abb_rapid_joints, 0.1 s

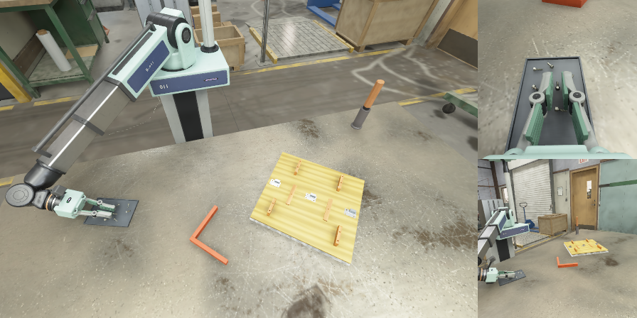R joints 46 72 141 140 61 -106 63, 613 -304 25, 30 88 -35, 94 -33 0, 11. Torso joints 605. Base. Camera 1029 27 670, -61 16 -77, 26 96 -1
MoveAbsJ [45.6,72.0,140.7,140.3,61.2,-106.5,63.2], vmax, fine, tool0;
g_MoveTo 11.2;
Set_torso [605.0];
Set_base [0.0,0.0,0.0];

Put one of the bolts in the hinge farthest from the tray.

MoveAbsJ [45.5,71.8,141.4,141.0,61.1,-106.4,62.9], vmax, fine, tool0;
